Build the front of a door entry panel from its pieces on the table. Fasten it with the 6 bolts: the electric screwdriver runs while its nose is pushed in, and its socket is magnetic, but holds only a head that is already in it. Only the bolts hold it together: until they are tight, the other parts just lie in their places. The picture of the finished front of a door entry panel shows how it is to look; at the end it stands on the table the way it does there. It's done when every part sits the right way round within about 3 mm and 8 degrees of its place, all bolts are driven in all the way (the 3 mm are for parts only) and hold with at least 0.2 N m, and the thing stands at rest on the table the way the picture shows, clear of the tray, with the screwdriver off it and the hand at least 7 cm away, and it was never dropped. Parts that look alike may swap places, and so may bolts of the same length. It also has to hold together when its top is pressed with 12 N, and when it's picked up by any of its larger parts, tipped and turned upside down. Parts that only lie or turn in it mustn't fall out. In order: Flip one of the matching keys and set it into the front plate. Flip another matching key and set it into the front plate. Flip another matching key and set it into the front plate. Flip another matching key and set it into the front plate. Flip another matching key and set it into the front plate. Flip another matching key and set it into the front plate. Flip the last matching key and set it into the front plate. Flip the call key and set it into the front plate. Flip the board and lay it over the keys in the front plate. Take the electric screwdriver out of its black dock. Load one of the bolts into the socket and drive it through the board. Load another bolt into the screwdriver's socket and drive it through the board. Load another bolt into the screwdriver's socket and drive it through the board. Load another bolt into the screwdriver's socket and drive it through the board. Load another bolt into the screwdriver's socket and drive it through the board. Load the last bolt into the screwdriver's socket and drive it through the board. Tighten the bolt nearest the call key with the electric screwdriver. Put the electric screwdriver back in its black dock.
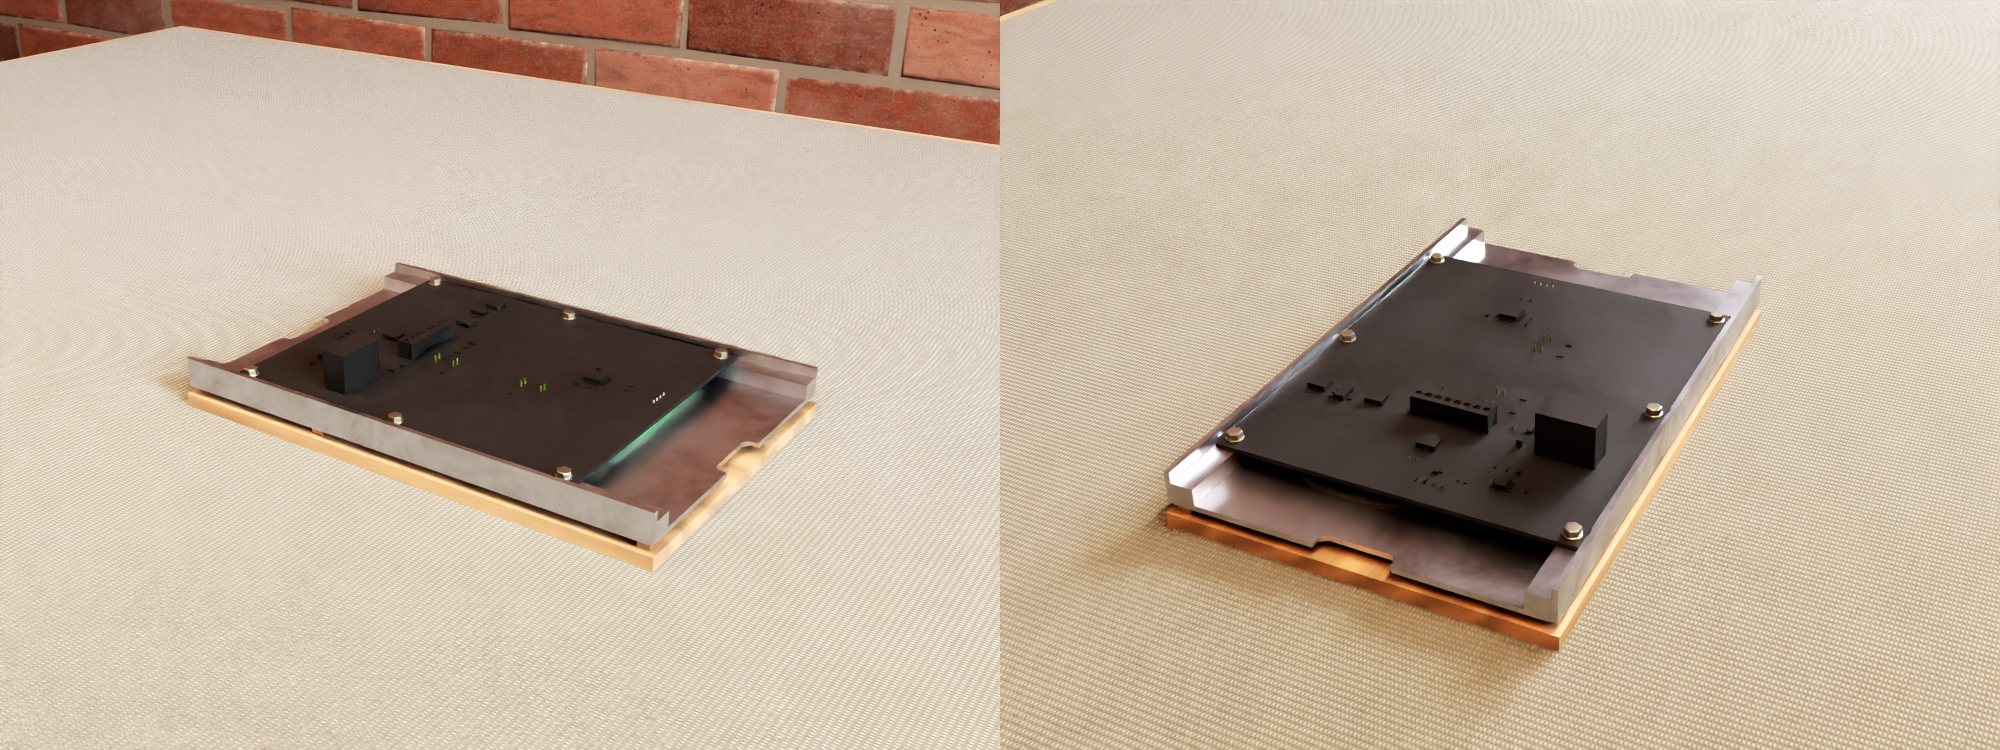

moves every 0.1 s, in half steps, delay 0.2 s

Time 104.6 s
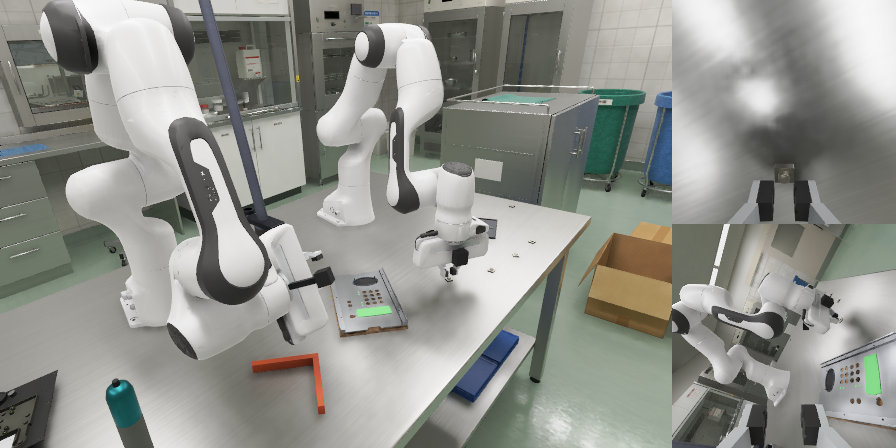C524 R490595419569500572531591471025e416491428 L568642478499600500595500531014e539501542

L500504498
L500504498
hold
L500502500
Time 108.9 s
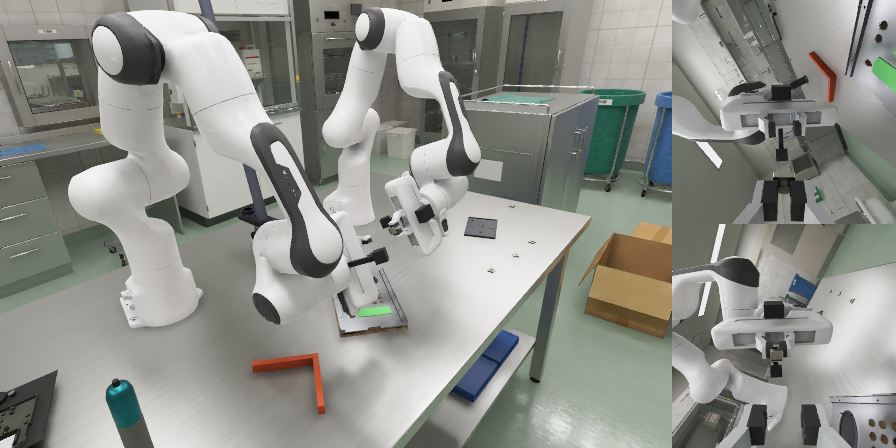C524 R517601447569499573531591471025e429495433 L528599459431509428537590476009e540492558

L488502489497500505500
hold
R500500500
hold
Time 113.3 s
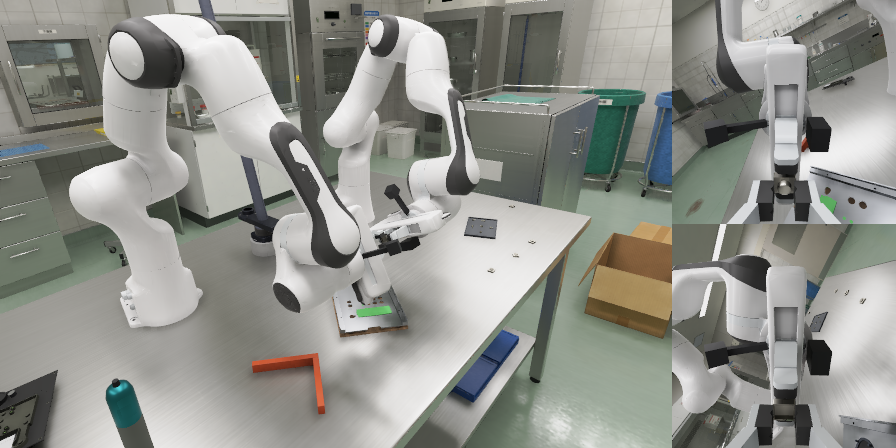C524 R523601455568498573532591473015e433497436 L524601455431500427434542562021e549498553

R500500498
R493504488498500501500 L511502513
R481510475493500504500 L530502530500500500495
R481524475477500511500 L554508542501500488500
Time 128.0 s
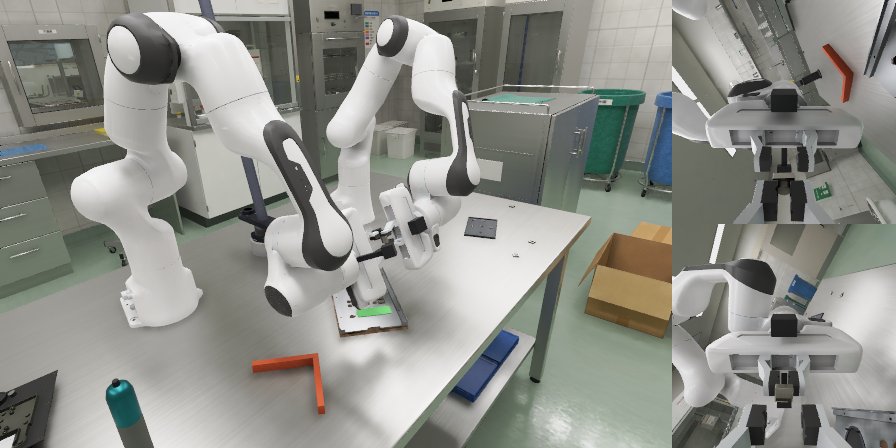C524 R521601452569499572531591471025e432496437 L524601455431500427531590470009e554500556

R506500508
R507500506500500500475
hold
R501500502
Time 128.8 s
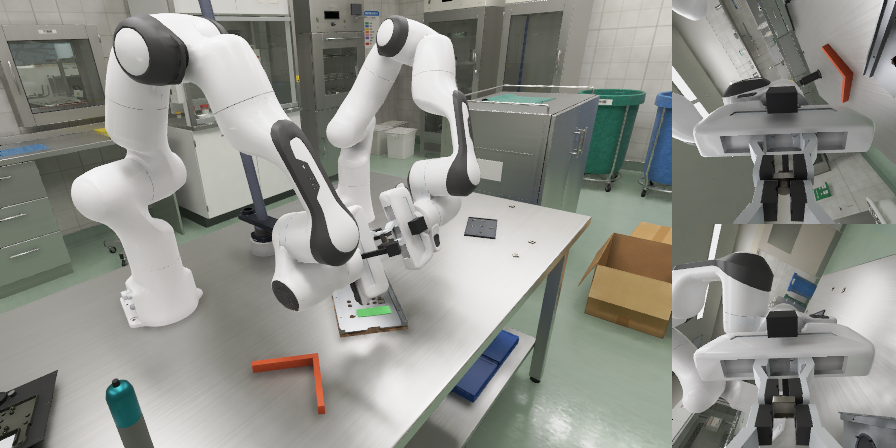C524 R523602456569500573529592473016e433496439 L524601455431500427531590470009e554500556

hold
R498500500 L501500502
R487506486498500501500 L515500516
R473514475491500504500 L535502535500500498495
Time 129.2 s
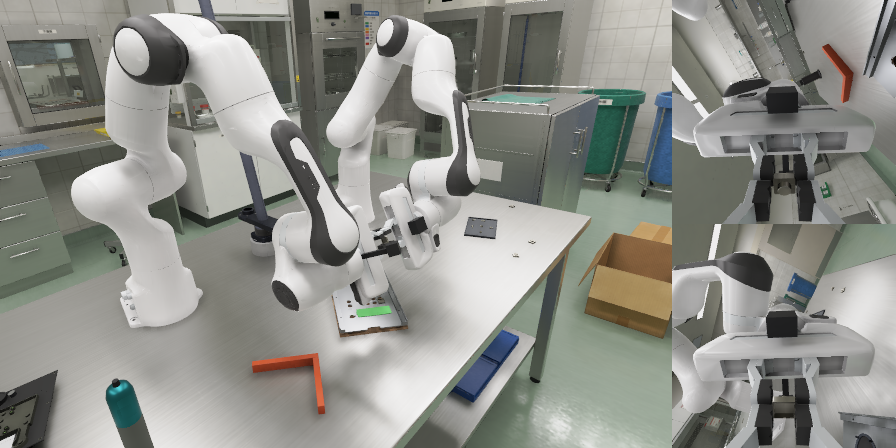C524 R523602456569500573529592473016e433496439 L524601455431500427531590470019e554500556

R477526478474498512500 L561508546505500489500
R488538491456498522500 L580516550512502478500
R498542501444496528500 L589520548516502467500
R499546504441494529500 L591524547520504460500
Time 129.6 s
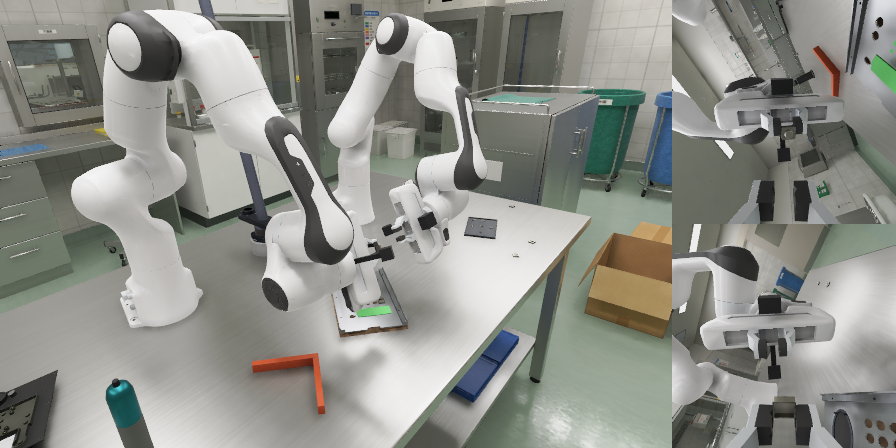C524 R519606452568514572523589461016e431495439 L534602463432505427536589472014e554498560

R501546504443492529500 L592526545521506458500
R501546504443490531500 L594528546523506458500
R500546502443488531500 L594526546523506456500
R498546500445486532500 L594524544523508456500
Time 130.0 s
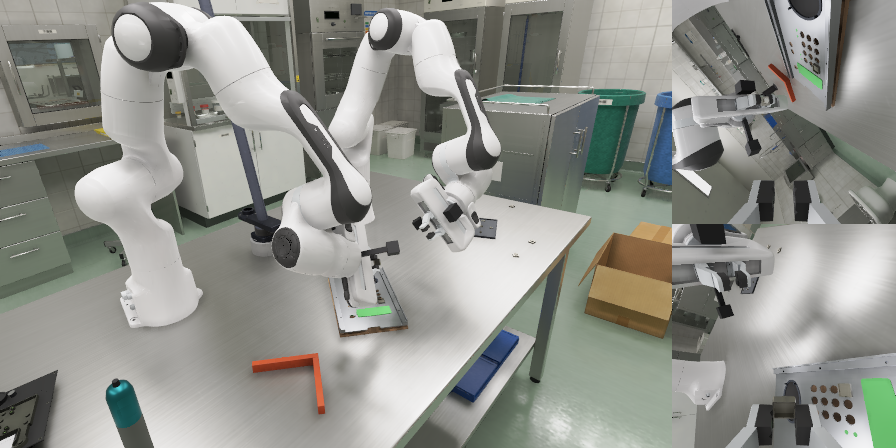C524 R518616452557555561509570429016e429492447 L553608473435534432560578483014e549493565

R498546500447486532500e529516542 L596526544524510459500
R498546501447484532500 L594530544524510459500
R500542502449484533500 L594528544524512459500
R500540500451484531500e528524564 L592526543526512461500
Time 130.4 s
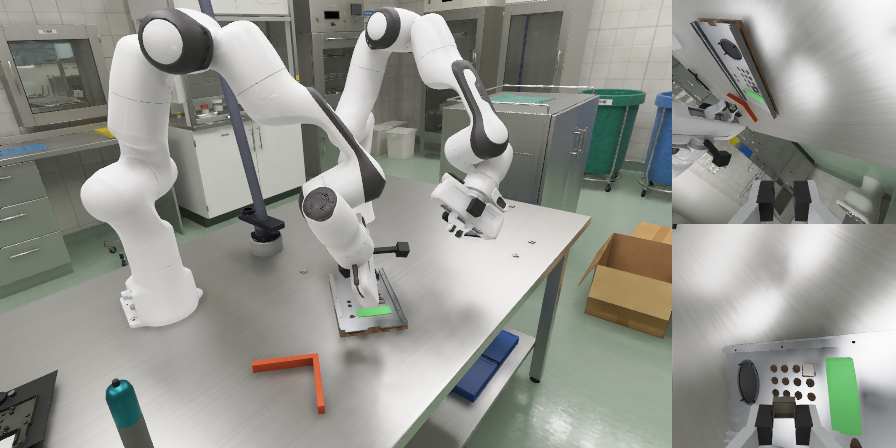C524 R517626452534586539504540408016e433493454 L573613483446563444580559490014e547491566

R498534500458484529500 L594524544525512463500
R498530500465486524500 L597526542526514461500
R498520500475490519500 L597526540528516462500
R498514501485494513500 L597528542529516464500
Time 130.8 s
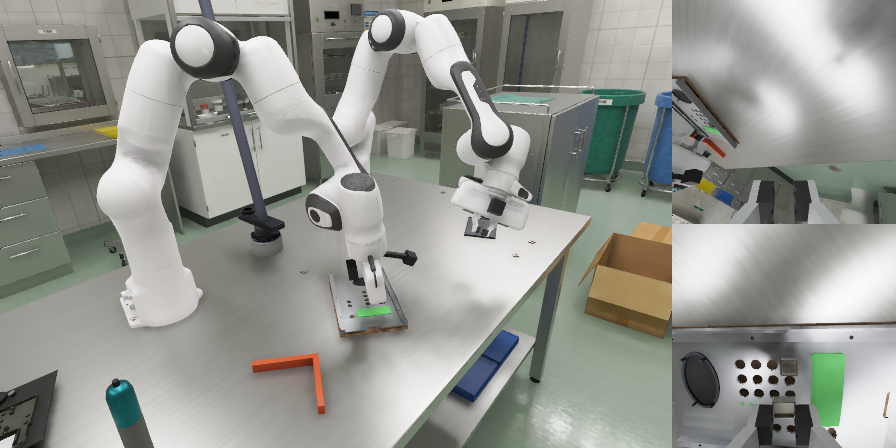C524 R516634451508599511509510401016e439498466 L593619492462584461592537490014e548493566

R500506500492498506500 L592532543529516464500
L587538540529516464500
L569544531526514469500
L551550521523512475500
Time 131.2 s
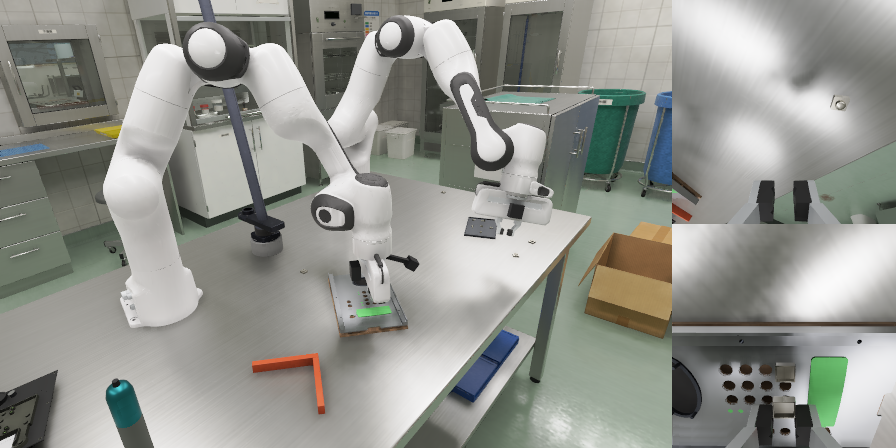C524 R516637452500600501513501401016e441501473 L614625501483597483598514484014e552496562

L530544511517508481500
L514530503511506488500
L506514499506504493500
L500506498503502497500
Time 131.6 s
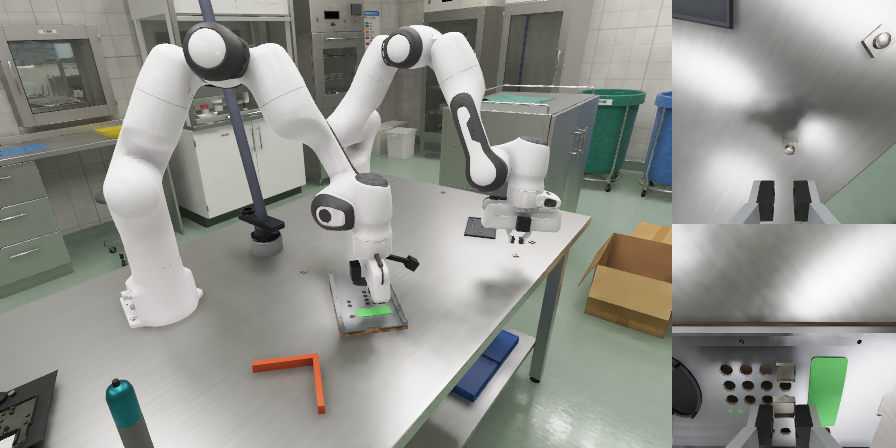C524 R516637452500600501513501401016e441501473 L623634506498600498597502478014e556502555

L500502500
hold
hold
hold
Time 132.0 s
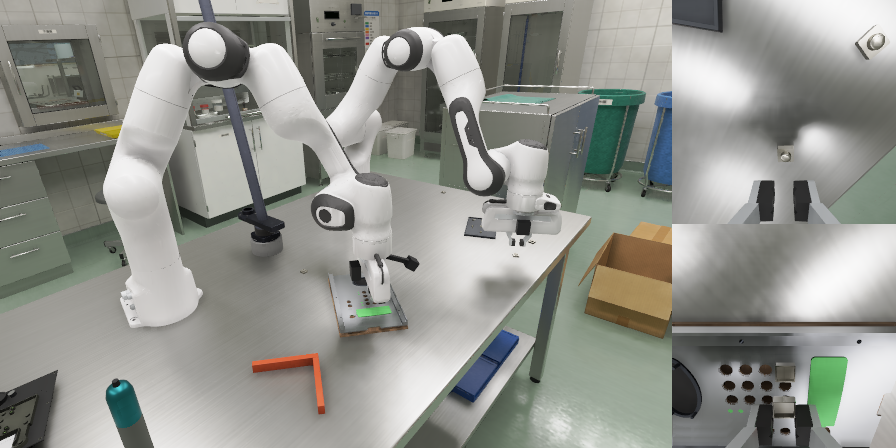C524 R516637451500600501513501401016e441501473 L623636506500600500597500476014e556504553

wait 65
R500502500 L500506500500498500500
R500512500499498498500 L502524500500496500500
R498518500 L501540502500496500500
R496518499 L501536502
R498510500 L502522500
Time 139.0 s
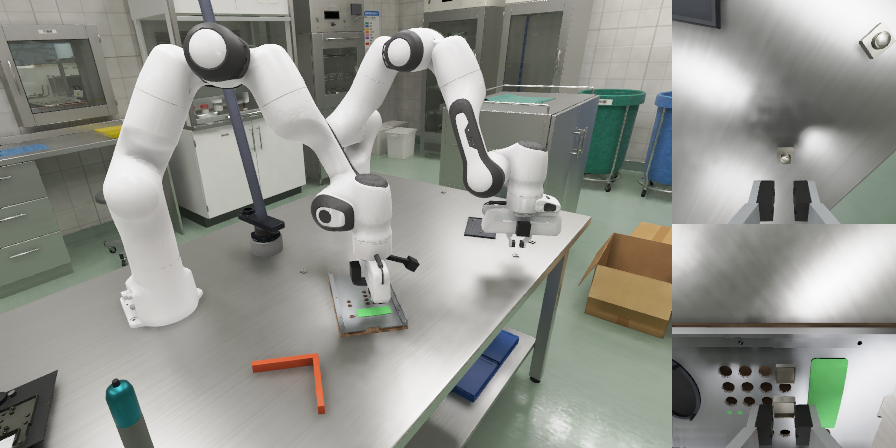C524 R516637451500600501513501401016e442502473 L624637505500600500597500477014e557505553

R500506500 L502510500
R500506500 L500506500
R500506502 L500504500
L500504500500500500486
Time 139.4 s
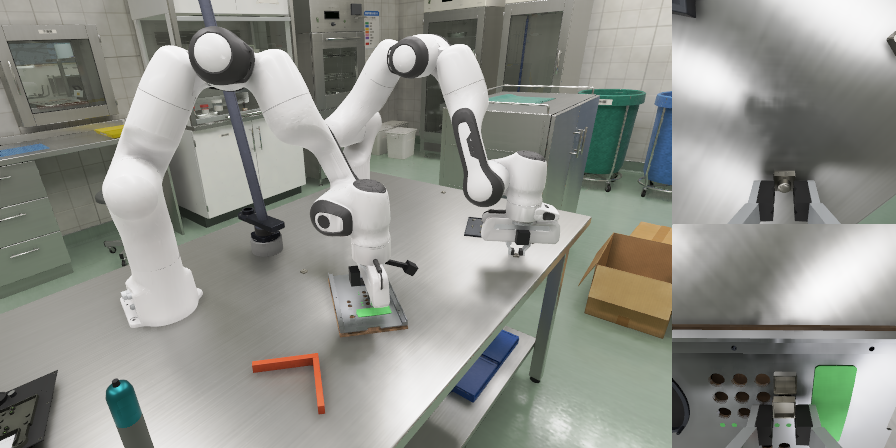C524 R516640451501600500513500401016e443503473 L624643506500600500598500479014e560508551

R500504500
hold
hold
hold
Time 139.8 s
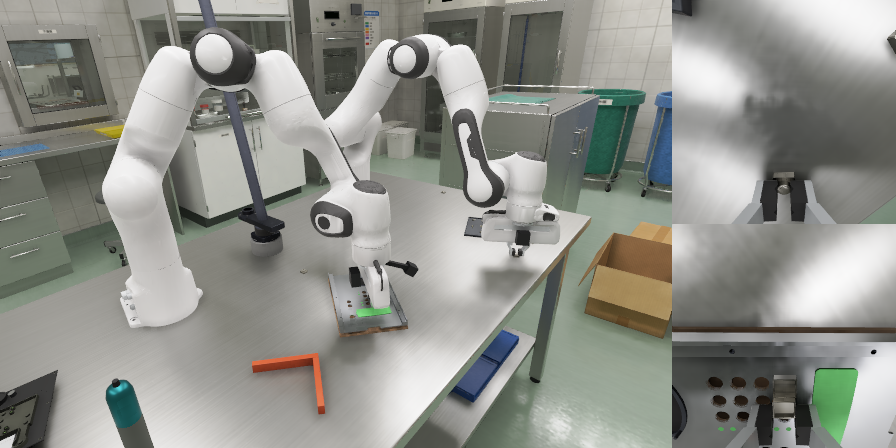C524 R516641451501600500513500401016e444504473 L624643506500600500598500479009e560508551

hold
R502500500
hold
R502502500
R500502500
R500502500
R500502500
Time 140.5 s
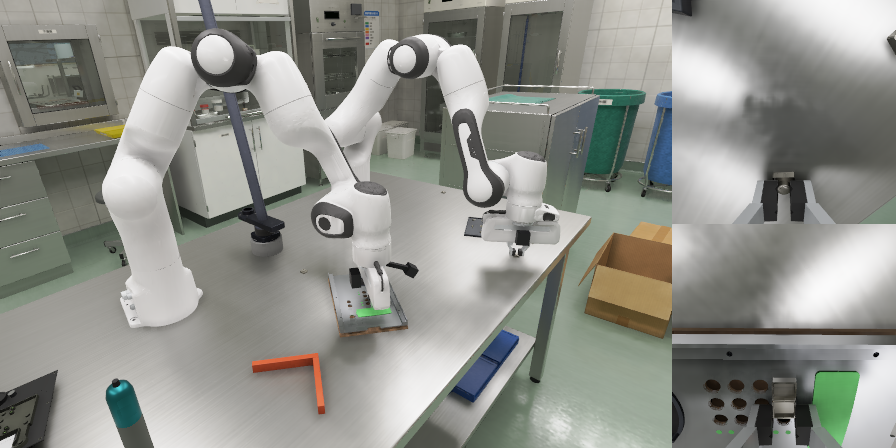C524 R516642451501600500513500401016e444504473 L624643506500600500598500479009e560508551

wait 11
L500488502
R500500500 L498464501
L487438493497498503500
R500500500500500500514 L467426484492496508500
R500500500500500500510 L443432474486492517500
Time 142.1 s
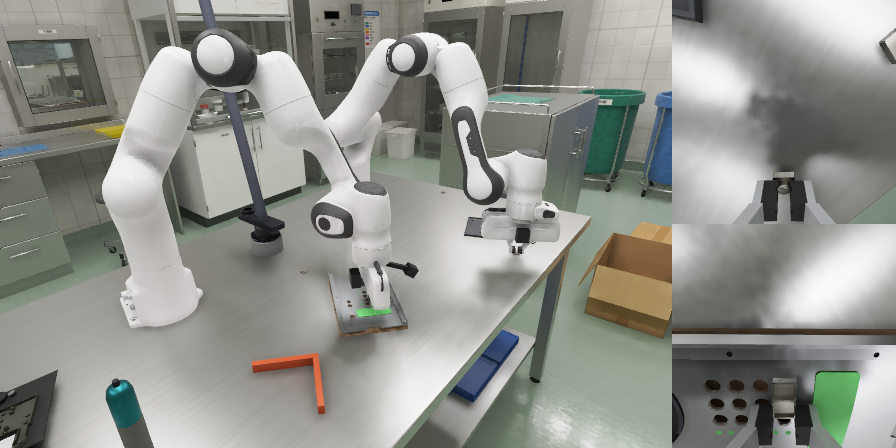C524 R516642451501600500513500401016e444504473 L624640506500600500598500479009e559506552

L424450465477488525500
L411468460472486530500
L409476459472486532500
R500486500 L410476455474486533500
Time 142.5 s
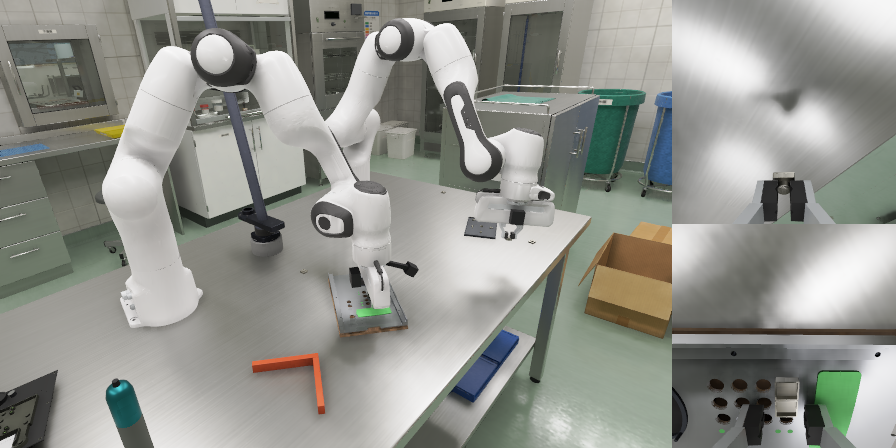C524 R516641451501600500513500401026e444504473 L613627501490599489598509484009e552497559

R500462498 L409474453473486535500
R501442496506502493500 L409472453473486537500
R501438496514504487500 L410470453475488537500
R501444496526510479500e461462456 L409472453475488535500
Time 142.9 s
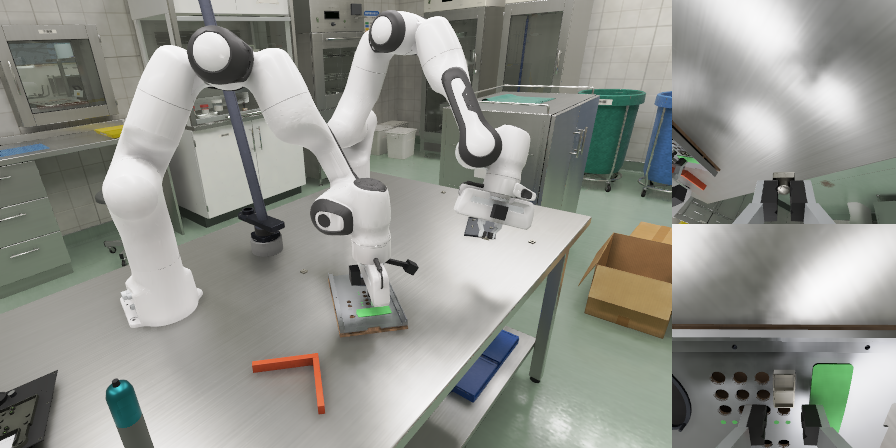C524 R516638451501600500513500401026e442502473 L593621491470590468595529491009e548493564

R502454499536514472500 L410474455475490535500
R501460496543516467500 L408474457476490537500
R499460496545514466500 L408472455476490539500
R499460494549514467500 L407472453476492537500
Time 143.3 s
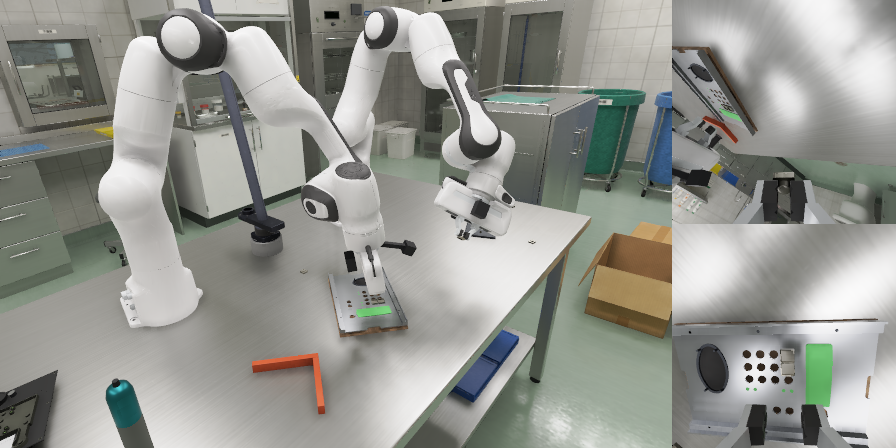C524 R516626451516597517508516402026e434494464 L574615482453573450586550492009e545491566

R501460494551514467500 L410474455478492540500
R502458492551514469500 L410472455478492540500
R501458494553512470500 L410470457478494540500
R500458492553510470500 L410470455478496540500
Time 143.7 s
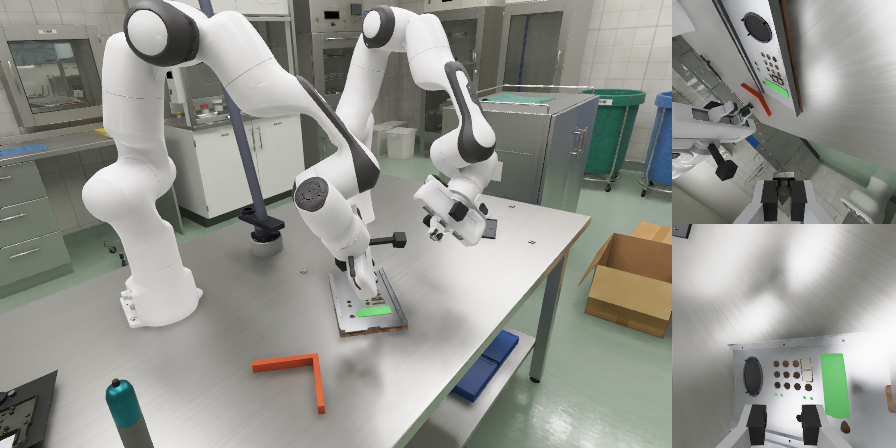C524 R516618450543579544506546412026e427490454 L554609472440548437570571487009e545491565

R502456492555508470500 L414472456478496540500
R505456497554506472500 L422476456481496536500
R508462500554504474500e525518473 L437484456484498531500
R513468507549502475500 L454492462488500524500
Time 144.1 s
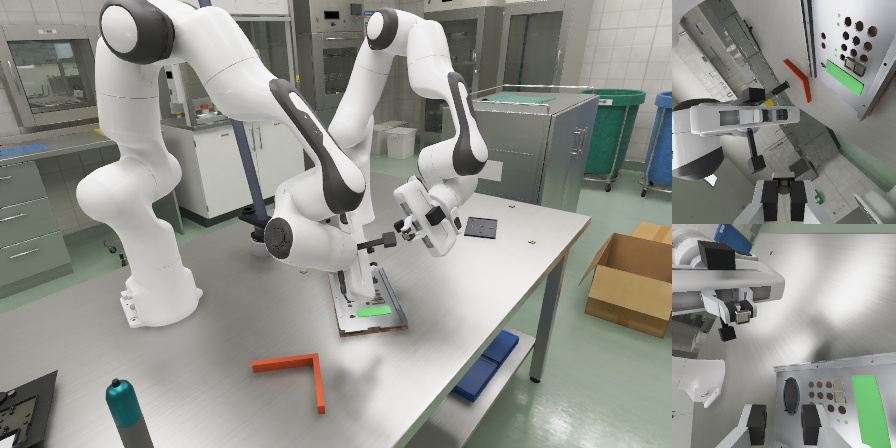C524 R517608449562546564514574434026e424489448 L535603463432520429548585478009e549494562

R514478512542502479500 L471496474492500517500
R512488511533500483500 L485498486
R508496508521500489500 L495500495497498503500
R505498503512500495500 L498500500
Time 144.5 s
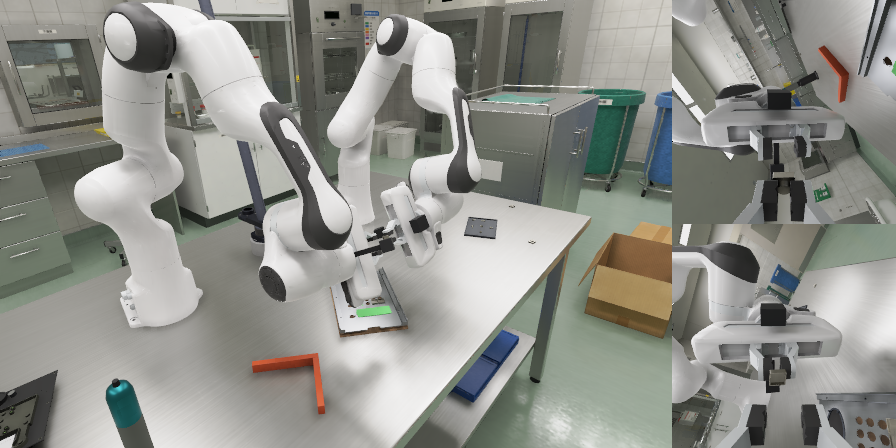C524 R519601450569511572527588461026e429493443 L525601455431501428532590470009e555500557

R503498503505500497500
R500500500
hold
hold
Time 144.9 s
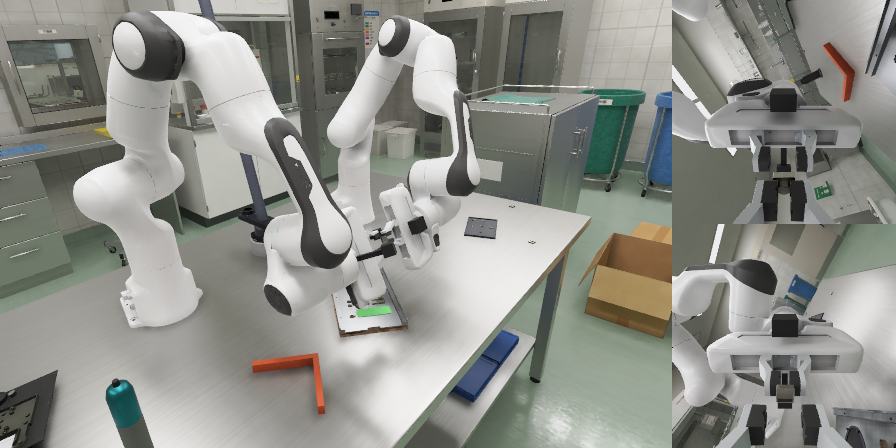C524 R521601451569499572532590470026e433496440 L524601455432499427531590469009e555501557

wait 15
R502502507501500502500
R506504518503498505500
R508506525501498504500
R508504518
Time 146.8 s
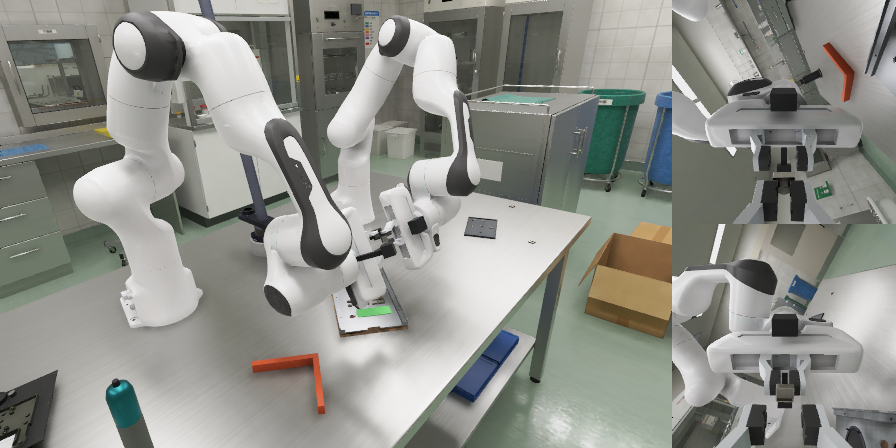C524 R521601451569499572531590471026e433496440 L524601455432499427531590469009e555501557

R507502512500500502500
R507500506
R505500505500500500475
hold
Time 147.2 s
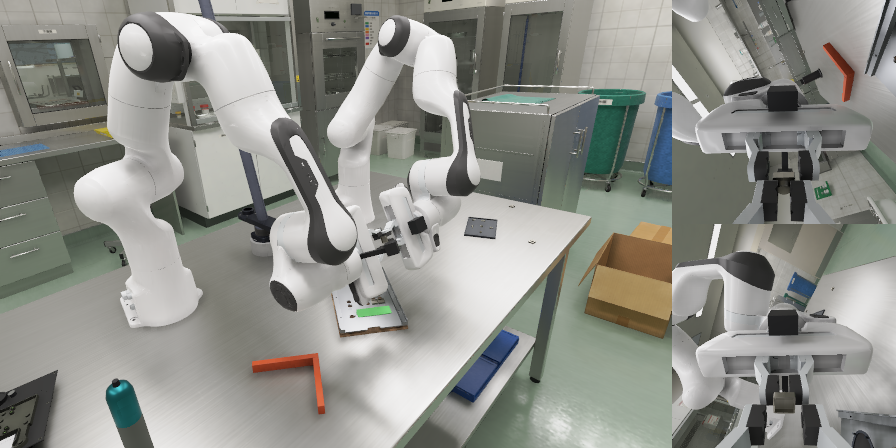C524 R522602455568501573530591472026e434496442 L524601455431499427531590469009e555501557

hold
hold
hold
hold
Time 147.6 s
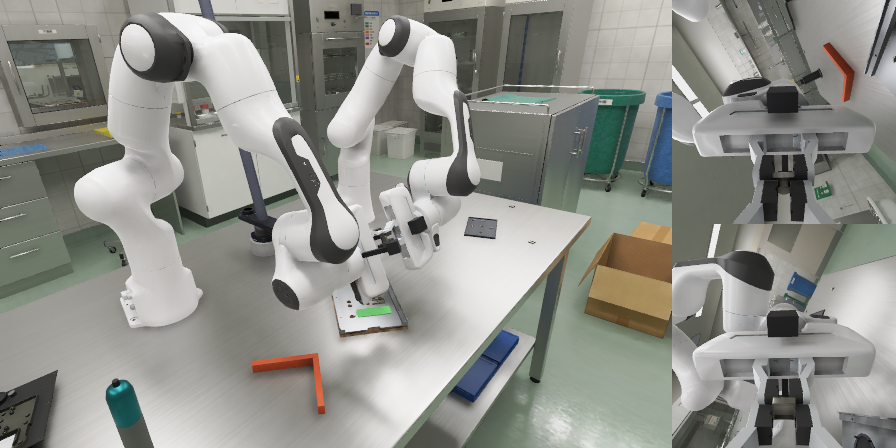C524 R523602456568501573530591472016e434496442 L524601455431499427531590469009e555501557

L500500500500500500515
L500500500500500500510
hold
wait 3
R494504492 L510500511
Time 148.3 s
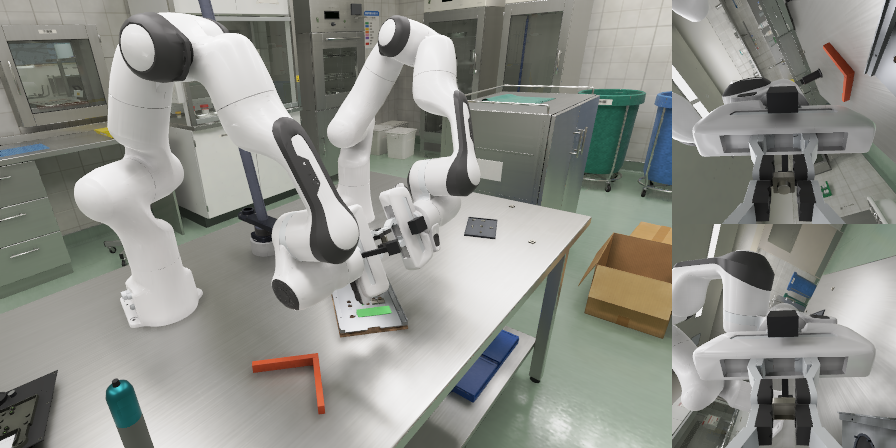C524 R523602456568501573530591472016e434496442 L524601455431499427531590469019e555501557

R479508478495500503500 L526502527
R474520473481500510500 L551506543505500495495
R481532485463498518500 L569512554513502491500
R490542498449494525500 L585516558520500484500
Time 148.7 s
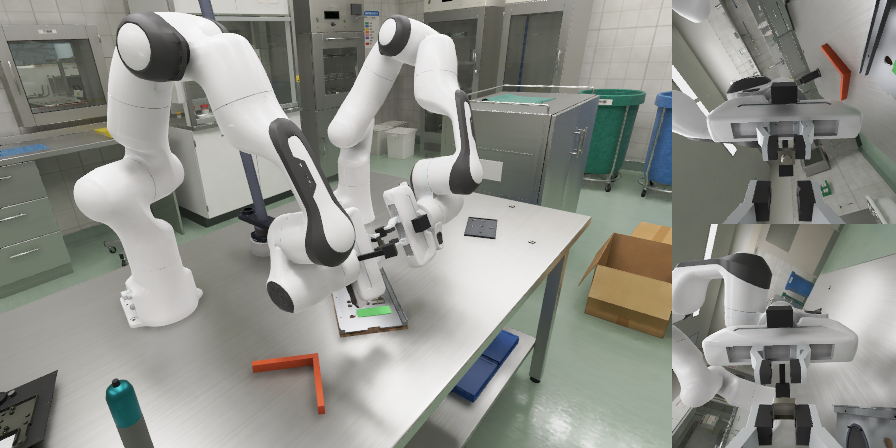C524 R520603453569504572528591469016e433496441 L528601459432500427532590470014e555500558

R491548502443494529500 L593520556526500479500
R491548502443494529500 L596520552528500476500
R491548504443492529500 L598524553530500477500
R491546502443488531500 L598524555530500477500
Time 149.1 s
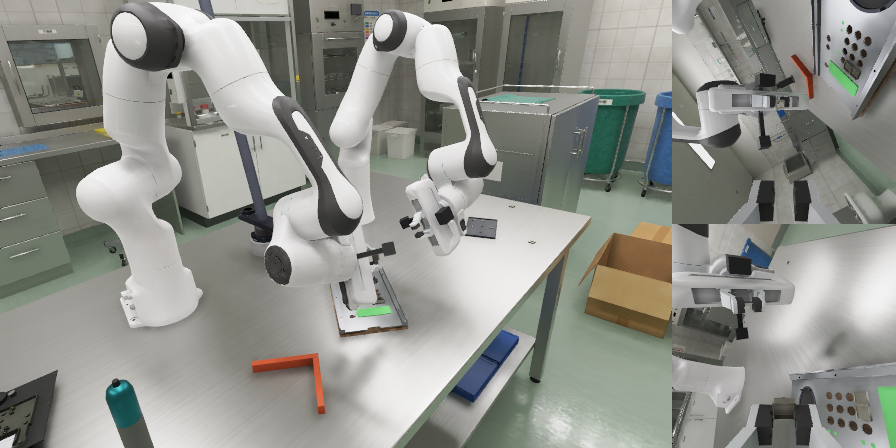C524 R517613452562541567514578439016e429492446 L546605471433519428543589484014e552495565

R491546502443488531500 L598524555528500476500
R492546500445486532500 L596520552528500476500
R490544500446486534500 L596520552530500477500
R492542498449484533500 L594518552528498476500
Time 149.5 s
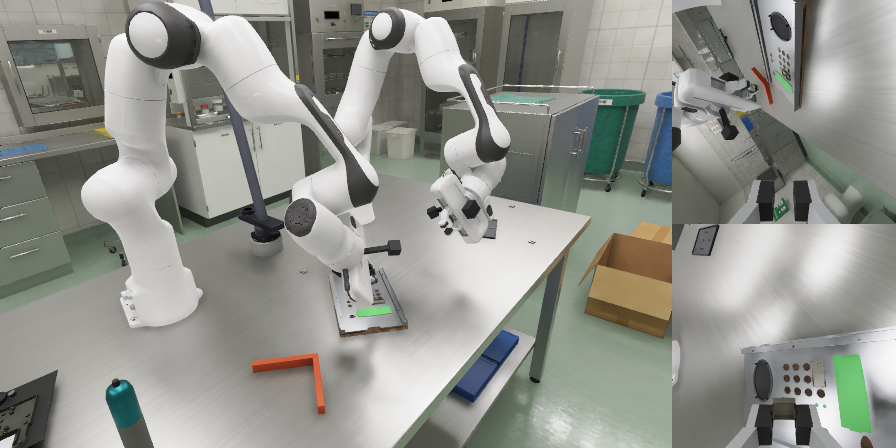C524 R515623452543577547505550414016e430491453 L567610482439545435557582503014e549492568

R496540499451484531500e528522554 L593518549528498476500
R498538500456484530500 L591520549528498476500
R500532502462486528500 L593524549528498476500
R498528501470490522500 L592526551528498476500
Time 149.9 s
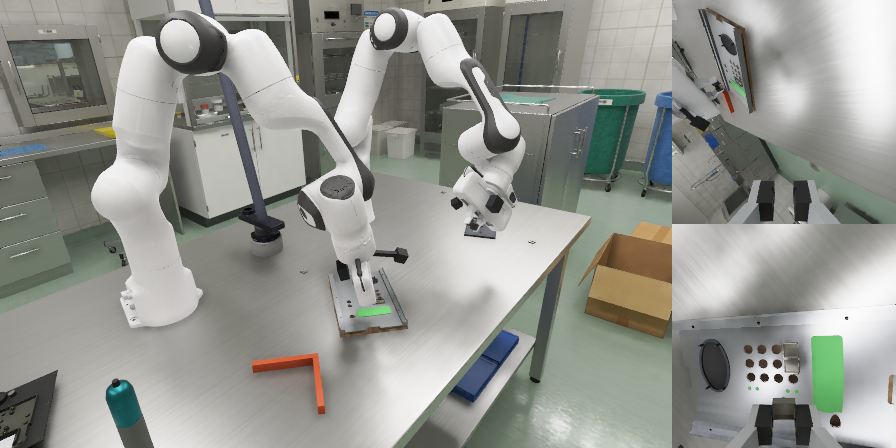C524 R513632451516597520507519402016e435495462 L587614493449567446570569519014e549492570

R498518501480492514500 L595522550529498474500
R498510501490494508500 L597522550529498474500
R500504500495498503500 L596522552529498474500
L596522554529498474500
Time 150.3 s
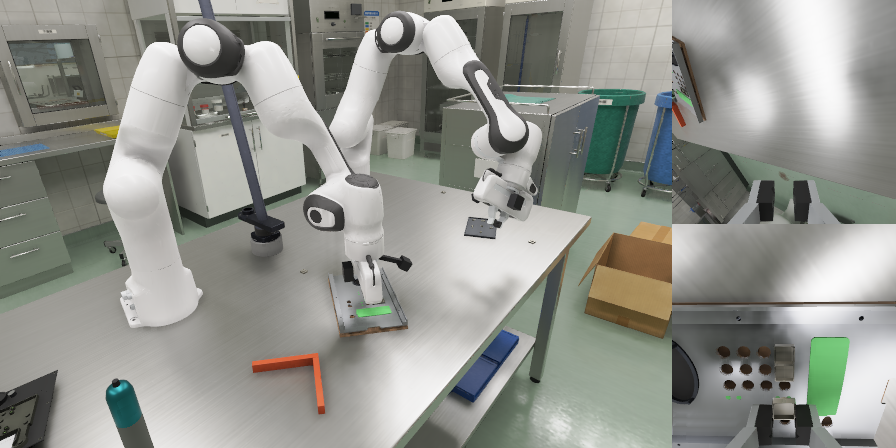C524 R512637451501600502513502401016e439500472 L607619504463584461580550533014e553494570

L596520554529498474500
L596522554529498474500
L592526551527496474500
L582534545525498475500
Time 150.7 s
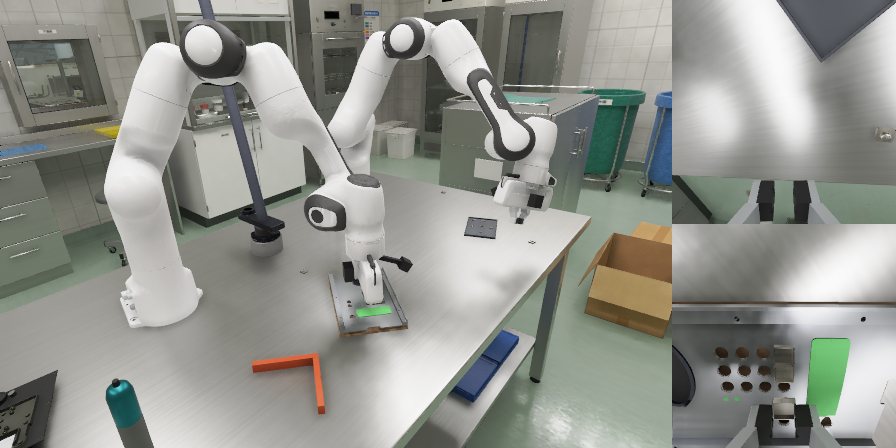C524 R512637451500600500513500401016e440500474 L628623516480596479586528543014e557497568

L564546534522498479500
L540548520518498484500
L518538509511498488500
L508522502506500491500
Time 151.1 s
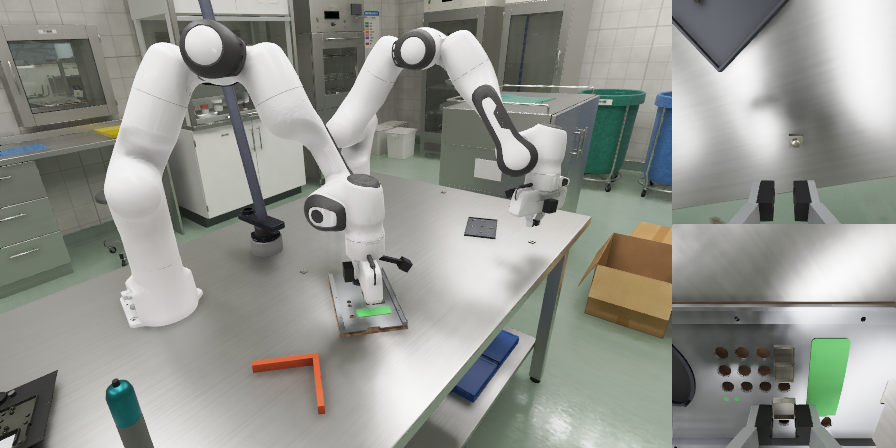C524 R512637451500600501513501401016e440500474 L643631525495600496588506547014e563504563

L502510499
hold
hold
hold
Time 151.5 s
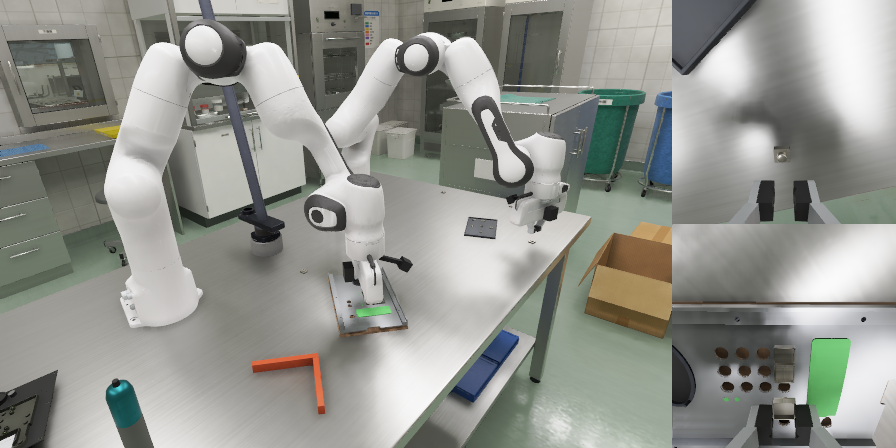C524 R512637451500600501513500401016e440500474 L645636526500600500588500548014e565507559

hold
hold
hold
L500500500
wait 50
L500502500
R498508500 L498518500500496500500
R496516499 L496536501500490500500
R496518499 L496538501
R500510500 L498526500
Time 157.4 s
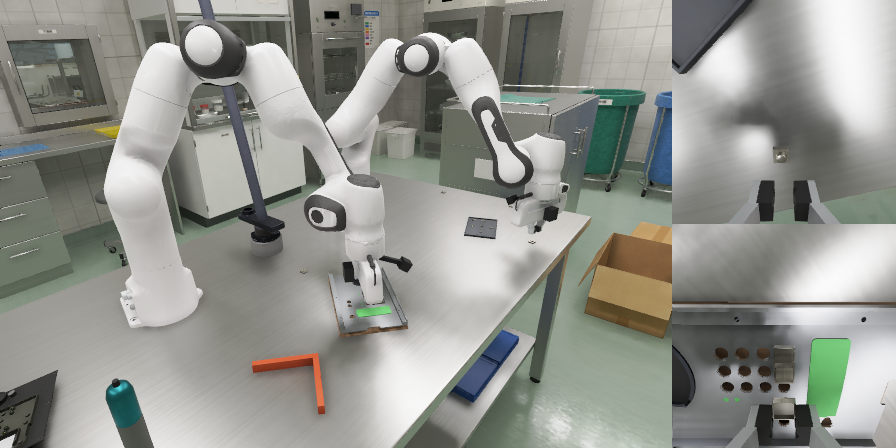C524 R512637451500600501513501401016e440500474 L645637526500600500587500549014e565508559

R500508500 L500512498
R500508500 L500508500
R500506502 L502504500
L500504500500498500486
